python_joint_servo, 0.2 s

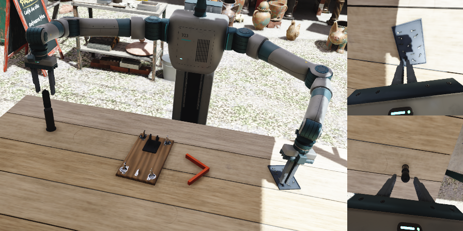R joints 88 73 -76 82 -92 102 10, 564 -618 216, 0 0 -100, 0 -100 0, 62. L joints 82 59 -95 75 96 -70 27, 665 491 35, 9 -14 -99, -21 96 -15, 9. Torso joints 653. Base. Camera 1760 149 982, -83 -12 -54, -19 98 8
right.servo_j([1.534, 1.266, -1.328, 1.433, -1.610, 1.773, 0.167])
right.gripper.move(0.062)
left.servo_j([1.426, 1.027, -1.663, 1.310, 1.671, -1.219, 0.478])
left.gripper.move(0.009)
torso.move(0.653)
base.move(0.000, 0.000, 0.000)

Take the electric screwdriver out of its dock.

right.servo_j([1.466, 1.279, -1.351, 1.446, -1.614, 1.684, 0.162])
left.servo_j([1.419, 1.027, -1.660, 1.309, 1.669, -1.215, 0.477])
left.gripper.move(0.010)
torso.move(0.656)
